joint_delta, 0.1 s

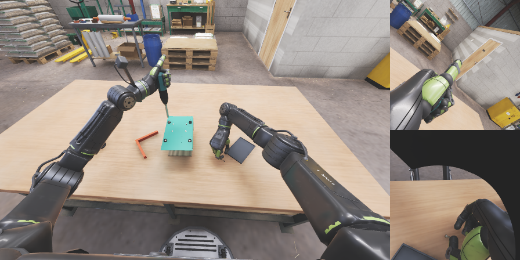R joints 66 8 -71 36 93 -110 -104, 467 -126 794, -23 -26 -94, -76 65 0, 4, tips 17 33 107, 18 61 107, 6 44 74, -10 40 66, -21 39 59. L joints 47 35 -33 100 51 -32 91, 623 93 1123, 31 -95 -7, -95 -31 -1, 0, tips 65 -96 79, 23 -33 66, 5 -32 69, -11 -30 69, -29 -45 78. Torso joints 399. Base. Head 2 47. Camera 104 4 1368, 68 2 -73, 3 -100 0

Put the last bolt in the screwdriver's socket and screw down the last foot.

R497500500499498503498499t500500500i500499500m500500500r500500500l500500500 L503501499501501495499500t500500500i500497495m500495493r500497494l500500498 B500500500 E500500
